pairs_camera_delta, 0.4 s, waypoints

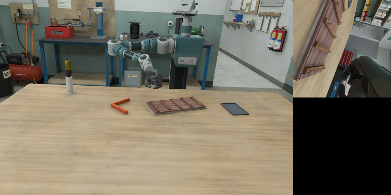R 25 -50 1215, -34 73 -60, 93 17 -31, 1, tips 17 36 106, 18 59 108, 7 44 74, -10 41 66, -21 40 60. Base. Camera 527, 4 -92 -38

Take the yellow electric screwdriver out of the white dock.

position x=+0 y=-1 z=+0 grip=+7 thumb thumb_x=+0 thumb_y=-9 thumb_z=+9 index index_x=-1 index_y=+11 index_z=+10 middle middle_x=-1 middle_y=+2 middle_z=+12 ring ring_x=+0 ring_y=+0 ring_z=+0 little little_x=+0 little_y=+0 little_z=+0 | base forward=+0 left=+0 turn_left=+0.0
